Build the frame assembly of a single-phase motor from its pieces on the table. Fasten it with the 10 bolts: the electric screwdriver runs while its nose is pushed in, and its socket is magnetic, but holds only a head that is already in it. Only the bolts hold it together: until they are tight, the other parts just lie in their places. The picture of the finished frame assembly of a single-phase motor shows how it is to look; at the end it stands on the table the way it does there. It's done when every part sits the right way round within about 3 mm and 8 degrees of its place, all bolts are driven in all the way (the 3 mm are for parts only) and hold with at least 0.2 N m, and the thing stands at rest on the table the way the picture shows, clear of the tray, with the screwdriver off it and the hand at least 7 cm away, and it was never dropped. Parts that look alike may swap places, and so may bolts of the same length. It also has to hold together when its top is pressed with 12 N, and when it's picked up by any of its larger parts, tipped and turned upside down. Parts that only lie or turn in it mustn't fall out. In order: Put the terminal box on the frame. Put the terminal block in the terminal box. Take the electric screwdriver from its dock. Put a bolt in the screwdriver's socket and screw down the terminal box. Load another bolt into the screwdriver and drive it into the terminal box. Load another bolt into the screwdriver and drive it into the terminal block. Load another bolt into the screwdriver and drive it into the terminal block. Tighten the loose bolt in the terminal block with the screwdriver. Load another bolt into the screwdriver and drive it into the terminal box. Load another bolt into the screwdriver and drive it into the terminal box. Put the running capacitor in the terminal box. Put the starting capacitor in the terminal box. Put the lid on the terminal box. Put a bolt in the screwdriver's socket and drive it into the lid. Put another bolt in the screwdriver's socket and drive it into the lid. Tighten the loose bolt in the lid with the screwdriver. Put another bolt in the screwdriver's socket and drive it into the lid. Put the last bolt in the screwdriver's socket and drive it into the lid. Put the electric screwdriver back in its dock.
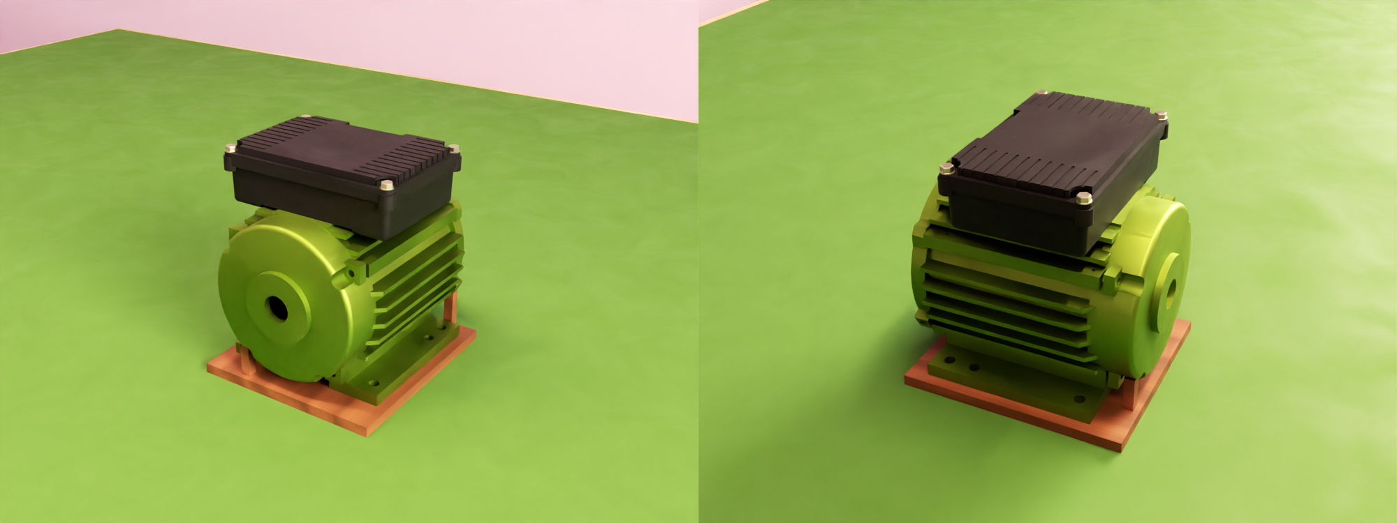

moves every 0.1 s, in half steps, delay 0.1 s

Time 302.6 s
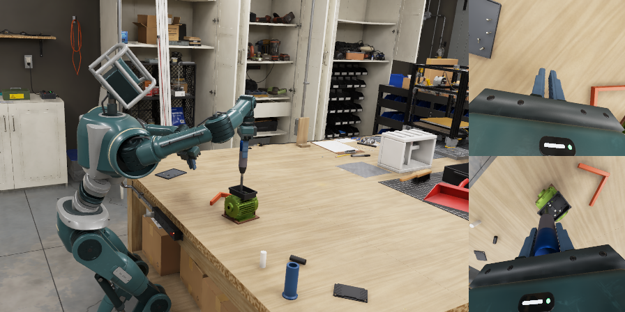C517 R516633697501600500485500599035e493590626 L455681793512592537595500468009e382639806

L449512548481422506500
L449512546482422502500
L449512544482424500500
L450510544481424496500
L453510546482422494500
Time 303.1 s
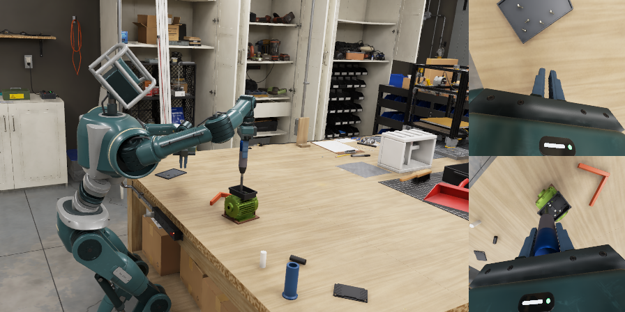C517 R516633697501600500485500599035e493590626 L441684805491598520592500539009e374640808

L455510545484422491500
L457510545485422489500
L459510544487424487500
L457510545491424486500
L459508546492424483500
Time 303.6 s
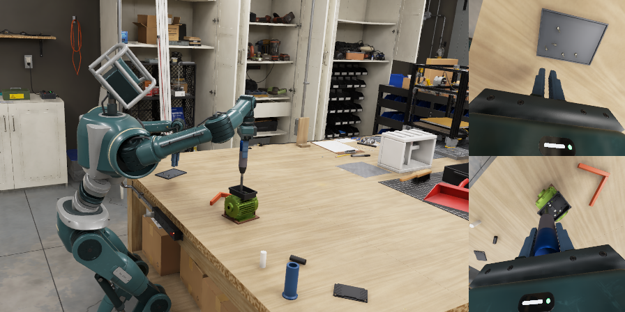C517 R516633697501600500485500599035e493590626 L430687815494600503550500587009e359638808

L460510548494424483500
L462512550496424482500
L473516537499444486500e455496492
L488518519500470492500e479530488
L496520509501484496500e496568480
